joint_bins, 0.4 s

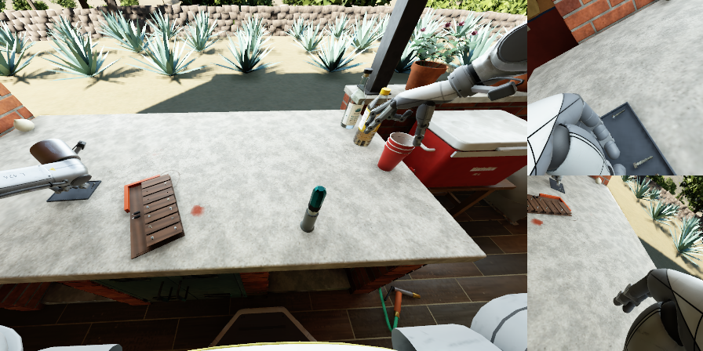R joints 122 101 -113 119 123 -51 -20, 539 -378 281, 0 0 -100, 64 77 0, 104, tips 9 -10 133, 26 112 135, 7 112 136, -11 43 71. L joints 56 83 -83 86 54 -68 127, 610 701 24, 16 0 -99, 2 -100 0, 1, tips 18 -38 122, 19 -63 124, 7 -47 80, -11 -44 71. Torso joints 615. Base. Camera 135 -3 555, 69 -3 -72, -4 -100 0

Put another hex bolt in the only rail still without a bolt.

128 128 128 128 128 128 128 254 128 128 128 128 128 128 128 128 128 128 128 128 129 125 128 124 128 129 125 2 128 128 128 128 128 128 128 128 128 128 128 128 128 128 128 128
